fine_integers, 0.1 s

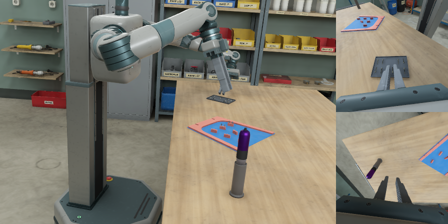R 585 -418 312, 40 -14 -90, 19 98 -6, 27. L 518 510 39, -16 -69 -70, -97 22 0, 12. Base. Camera 641 -1649 632, -19 93 -33, 97 22 6
58538,-41764,31225,2368,27001,-1436,2730,51755,50999,3933,15249,-19185,6362,1194,0,0,0

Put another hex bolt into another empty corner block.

58527,-41756,31231,2367,27001,-1439,2730,51798,50914,3218,15337,-19118,6396,1194,-3,-24,5
